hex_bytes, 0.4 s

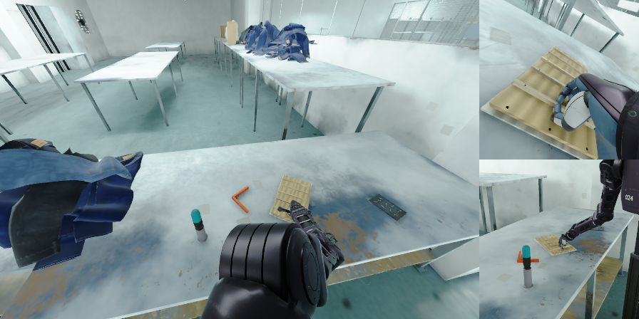R 262 773 509, -13 98 18, 46 -10 88, 0, tips 15 31 90, 16 45 91, 6 38 55, -8 35 49, -18 34 45. Base. Head -70 39. Camera 788, 0 63 78, 100 0 0

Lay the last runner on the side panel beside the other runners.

800800800800800800F1A7FF7E98017F382C80B8007F38188017FC81F7FF7F380B800800800800800
